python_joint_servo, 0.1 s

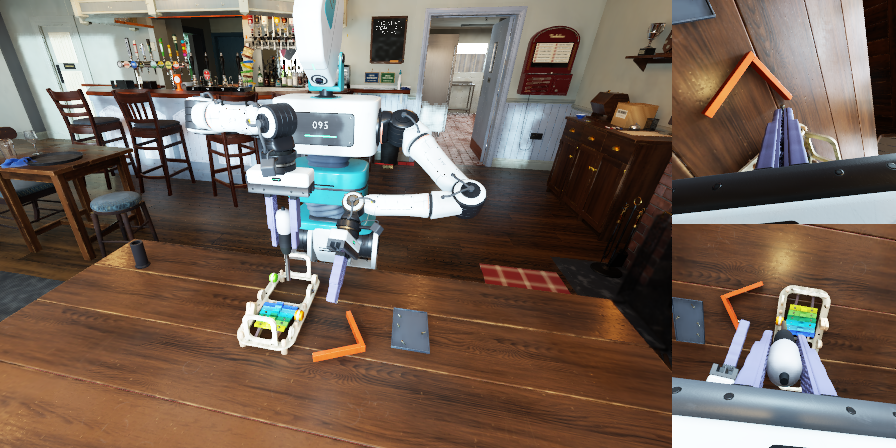R joints 101 4 -92 66 101 -94 62, 512 10 290, -1 0 -100, -1 -100 0, 34. L joints 56 40 -91 126 11 -80 -11, 468 108 111, 69 -8 -72, 69 -19 69, 2. Torso joints 403. Base. Camera 1101 245 644, -88 -18 -45, -20 98 1
right.servo_j([1.771, 0.075, -1.613, 1.150, 1.771, -1.633, 1.087])
right.gripper.move(0.034)
left.servo_j([0.971, 0.704, -1.591, 2.191, 0.191, -1.403, -0.198])
left.gripper.move(0.002)
torso.move(0.403)
base.move(0.000, 0.000, 0.000)

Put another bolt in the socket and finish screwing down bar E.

right.servo_j([1.773, 0.076, -1.612, 1.150, 1.772, -1.634, 1.087])
right.gripper.move(0.024)
left.servo_j([1.012, 0.656, -1.753, 2.191, -0.027, -1.437, -0.393])
left.gripper.move(0.000)
